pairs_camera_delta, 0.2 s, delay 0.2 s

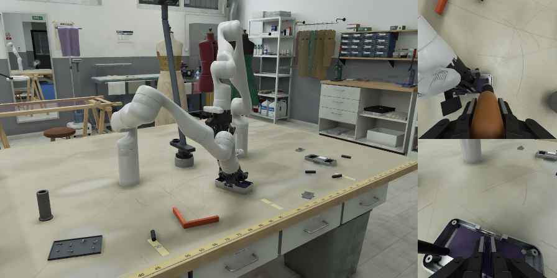R 116 179 1458, 21 50 84, 96 7 -29, 8. L 51 16 1436, -3 97 23, -77 -17 61, 36. Camera 599, 0 -96 -27

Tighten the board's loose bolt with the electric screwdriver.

R: position x=-1 y=+6 z=+4 rotation rx=+0.0 ry=-0.1 rz=+0.3 grip=+1 | L: position x=+0 y=+0 z=+1 rotation rx=-0.1 ry=+0.0 rz=+0.0 grip=-16
